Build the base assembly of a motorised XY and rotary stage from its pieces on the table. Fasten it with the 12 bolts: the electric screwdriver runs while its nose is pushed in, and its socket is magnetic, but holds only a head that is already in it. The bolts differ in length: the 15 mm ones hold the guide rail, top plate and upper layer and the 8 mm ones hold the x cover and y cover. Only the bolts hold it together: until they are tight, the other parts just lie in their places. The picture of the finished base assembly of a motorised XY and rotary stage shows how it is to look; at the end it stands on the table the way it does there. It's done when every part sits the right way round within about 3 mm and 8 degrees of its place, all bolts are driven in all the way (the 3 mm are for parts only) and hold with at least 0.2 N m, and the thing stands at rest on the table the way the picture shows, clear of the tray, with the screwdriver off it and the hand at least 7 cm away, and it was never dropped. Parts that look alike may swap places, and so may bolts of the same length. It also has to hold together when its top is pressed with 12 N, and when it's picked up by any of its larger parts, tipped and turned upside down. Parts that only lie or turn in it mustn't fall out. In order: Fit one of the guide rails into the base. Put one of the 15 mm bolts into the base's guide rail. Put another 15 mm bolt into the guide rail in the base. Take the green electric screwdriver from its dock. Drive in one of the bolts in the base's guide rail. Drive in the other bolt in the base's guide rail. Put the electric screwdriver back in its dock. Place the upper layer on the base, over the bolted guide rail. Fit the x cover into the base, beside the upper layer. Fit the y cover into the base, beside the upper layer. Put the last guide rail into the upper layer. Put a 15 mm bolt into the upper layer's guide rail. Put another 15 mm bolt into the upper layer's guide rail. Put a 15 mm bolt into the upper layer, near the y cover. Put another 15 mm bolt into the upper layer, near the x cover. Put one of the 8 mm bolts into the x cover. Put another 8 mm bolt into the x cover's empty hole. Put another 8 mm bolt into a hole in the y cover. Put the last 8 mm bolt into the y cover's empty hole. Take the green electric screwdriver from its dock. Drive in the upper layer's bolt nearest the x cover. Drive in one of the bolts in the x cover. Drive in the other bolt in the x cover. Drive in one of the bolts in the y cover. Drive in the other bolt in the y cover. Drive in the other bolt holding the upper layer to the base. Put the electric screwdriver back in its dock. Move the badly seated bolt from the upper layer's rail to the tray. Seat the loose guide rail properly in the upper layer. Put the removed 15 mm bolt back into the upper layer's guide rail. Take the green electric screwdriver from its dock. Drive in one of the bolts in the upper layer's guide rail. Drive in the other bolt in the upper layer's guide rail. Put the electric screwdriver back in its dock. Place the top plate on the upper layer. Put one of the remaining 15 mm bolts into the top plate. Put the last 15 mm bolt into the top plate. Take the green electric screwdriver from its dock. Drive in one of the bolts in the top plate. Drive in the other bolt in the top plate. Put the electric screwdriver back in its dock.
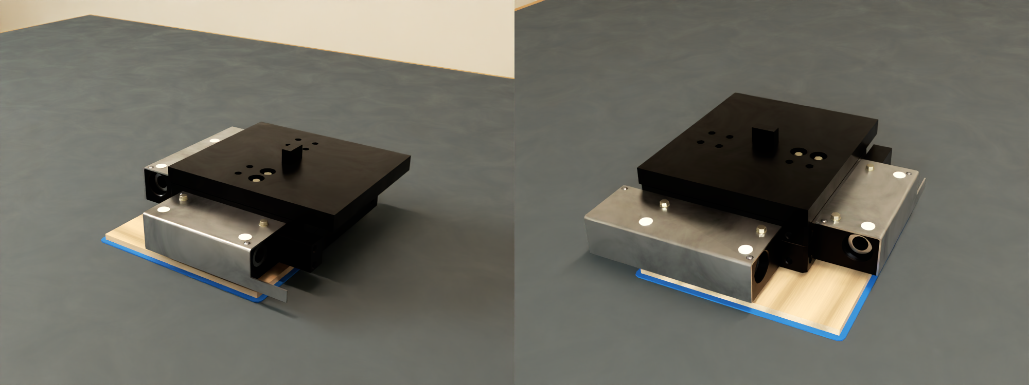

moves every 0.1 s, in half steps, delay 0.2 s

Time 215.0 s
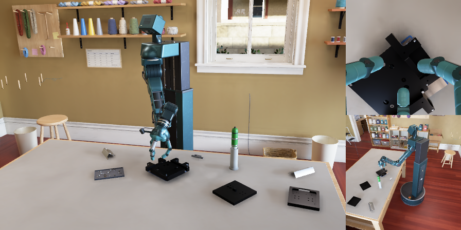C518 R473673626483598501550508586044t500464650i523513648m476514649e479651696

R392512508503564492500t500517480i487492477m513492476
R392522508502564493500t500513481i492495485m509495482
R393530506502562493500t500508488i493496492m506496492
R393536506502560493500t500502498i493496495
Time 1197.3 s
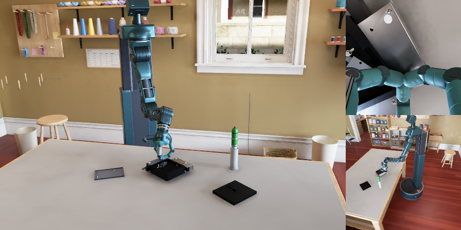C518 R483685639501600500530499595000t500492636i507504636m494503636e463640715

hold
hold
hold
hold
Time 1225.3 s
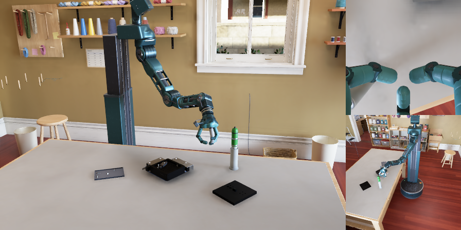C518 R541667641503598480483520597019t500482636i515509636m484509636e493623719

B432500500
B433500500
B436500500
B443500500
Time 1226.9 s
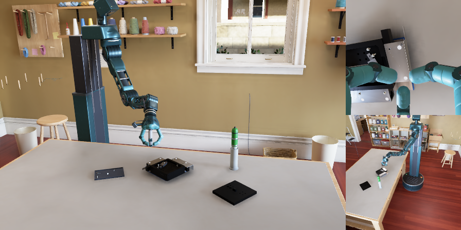C518 R464666635499598480501520598019t500482636i515509636m484509636e432622721

R474498489500506500500 B523499422
R485500496 B522499424
R498500501 B520499429
R515500502500498500500 B516499439
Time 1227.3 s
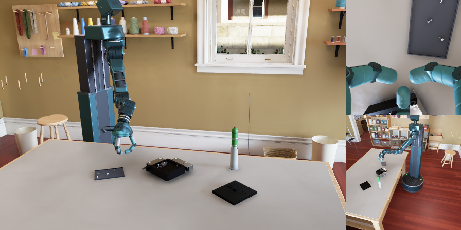C518 R430666615494598481528520594019t500482636i515509636m484509636e423621706

R535498505500494500500 B513499451
R552498508500490500500 B510500465
R566498508498488501500 B506500480
R575500507498486501500
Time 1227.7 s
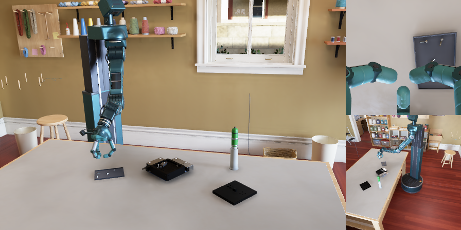C518 R408666606491598483543519588019t500482636i515509636m484509636e417622698

R572500508500488500500
R553500509500490500500
R534500505500494500500
hold
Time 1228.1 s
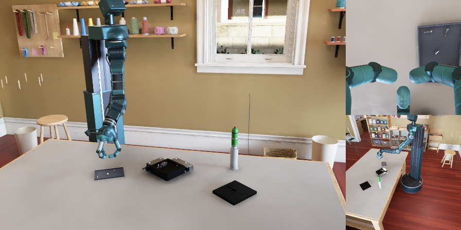C518 R418666606491598482539520590019t500482636i515509636m484509636e421623698

R504500499
hold
hold
R499498501
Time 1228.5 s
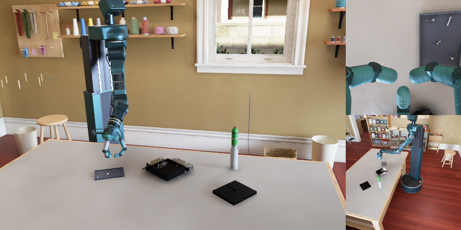C518 R422666607492598482536520591019t500482636i515509636m484509636e422623698

hold
R500500500
hold
hold
hold
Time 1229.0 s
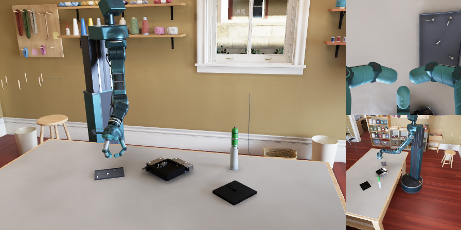C518 R422666607492598482536520591019t500482636i515509636m484509636e422623698

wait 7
R499504501
R494514508507496502500
R489526518514492504500
R481540527520490504500
R474554537527486506500
R471562542529484506500
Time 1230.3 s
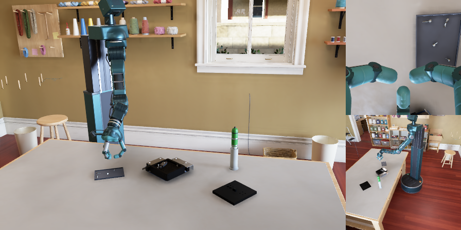C518 R421669608491599486533516593019t500482636i515509636m484509636e422623698

R471562542529484506500
R474562537525486507500
R480558529521488505500
R489548518
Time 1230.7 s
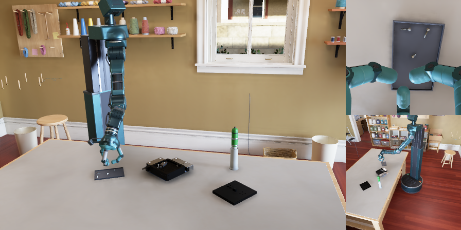C518 R415681617488599504523499597019t500482636i515509636m484509636e419623698

R495536507504498502500
R499520501
hold
hold
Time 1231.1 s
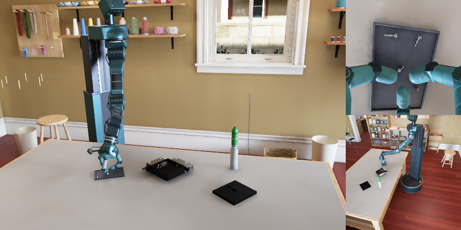C518 R412691622484598513518490598019t500482636i515509636m484509636e418622696

R501500501
hold
hold
hold
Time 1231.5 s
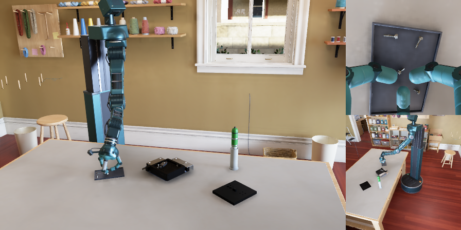C518 R413692622484598513518490598019t500482636i515509636m484509636e419621696

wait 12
R499502499t500505500i496498500m504498500
R497506497
R499510496i496498500m504498500
R499514496t500501499i498499499m502499499
R500514497t500502498i496498497m504498497
R499512499t500503498i496498497
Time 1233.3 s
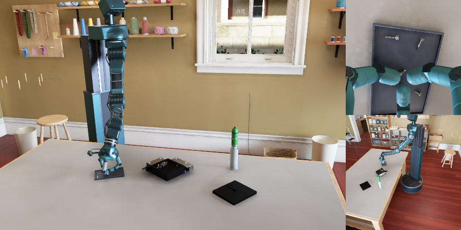C518 R412693621484598513518490598011t500487636i512507636m487507636e419621695

R500508500t500502499
R500504500m502499500
Rt500498502i503502503m498501503
Ri503502503
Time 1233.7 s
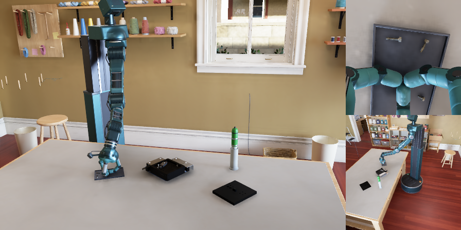C518 R412696621484598513518490598004t500489634i508505634m491505634e419619694

hold
hold
hold
R500502500
hold
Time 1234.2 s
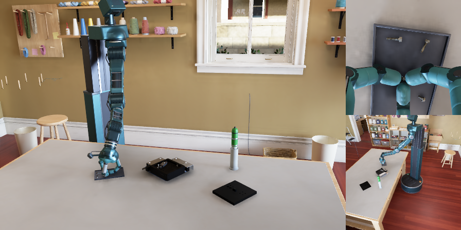C518 R412696621484598513518490598008t500487636i511506636m489506636e419619694

hold
R500500500
R500502500t500502500i498499500m502499500
Rt500505500i496498500m504498500
Rm504498500
Rt500504500i496498500m504498500
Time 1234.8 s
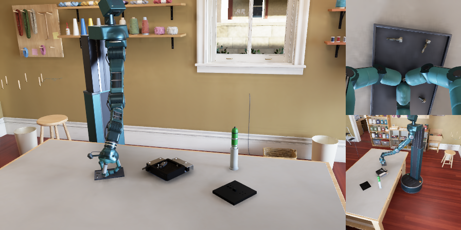C518 R412696621484598513518490598006t500488636i510506636m490506636e419619694

Rt500499500i496498500m499500500
Rt500500499i499500500m501499499
R500506503t500503498i498499498m504498497
Rt500504498i497498497m505497496
hold
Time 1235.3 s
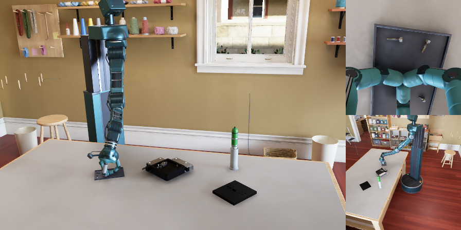C518 R412696620484598513518490598001t500491636i507504636m491505637e419619693

hold
hold
hold
hold
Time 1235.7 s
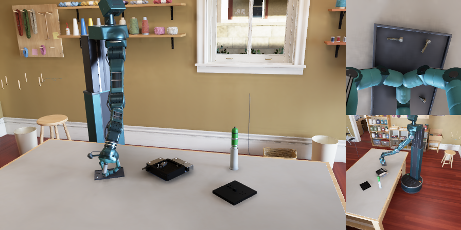C518 R412696620484598513518490598000t500491636i506504635m492505636e419619694

Ri498499499
Rm505497497
hold
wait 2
R499502501
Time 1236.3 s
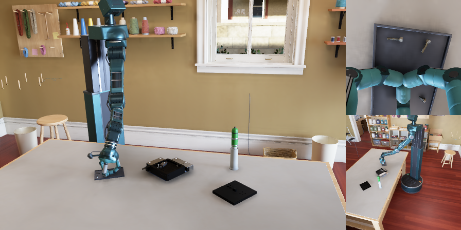C518 R412696620484598513518490598000t500491636i507504635m492505637e419619694

R499496501
R500492500
R500490500t500503497
R501492501
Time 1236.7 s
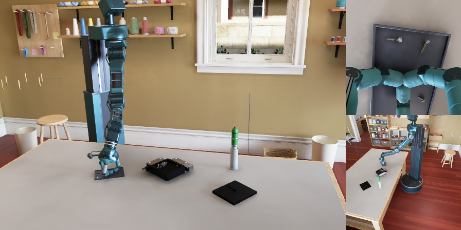C518 R412696621484598513518490598000t500491636i507504635m492505637e419619694

hold
R500498500
hold
Rm505498496
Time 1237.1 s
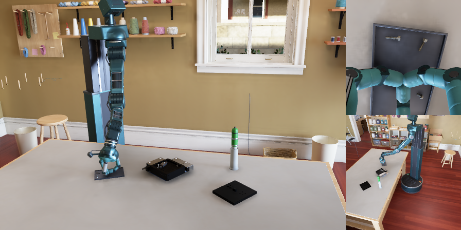C518 R412694621484598513518490598001t500491636i507504635m492504637e419620695

Ri497499499m505498496
Rm505498496
R500498500m505498496
R500490503499504499500
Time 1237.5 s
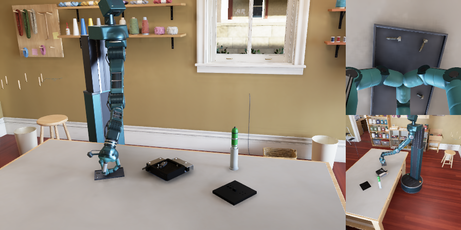C518 R412694621484598513518490598001t500491636i507504636m492504637e419620694

R500482506497512497500m505498497
R497484511493522495500m505498497
R495492515489528494500m505498497
R495498518488532492500m505498497
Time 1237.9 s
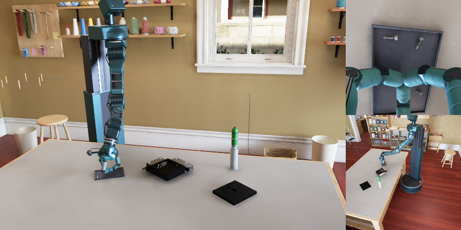C518 R412692621486598512523491597001t500491636i507504636m492504637e418621696

R493498517488536492500m505498496
R493498517488536492500m505499496
R493498517488536492500m505499496
R495498518488536492500m505499497
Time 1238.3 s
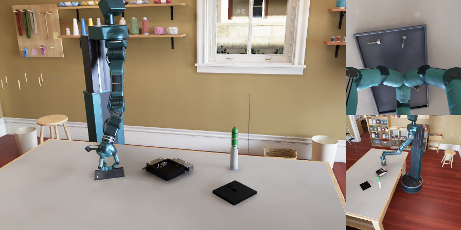C518 R411691624494600506545498589001t500491636i507504636m492504637e417627702

R495496518488536492500m505499497
R495500515489532494500m505499497
R495504512490526495500m505499497
R497516511495516497500m505499497
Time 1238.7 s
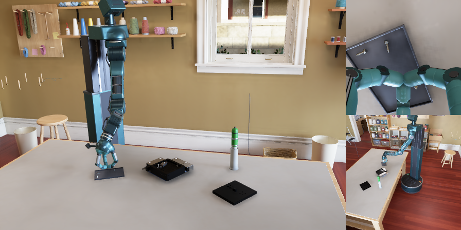C518 R410690628500600497566502575001t500491636i507504636m492504637e417631708

R499524511497508497500m505499497
R500522508m505499497
R500514506500502500500m505499497
R498506507m505499497
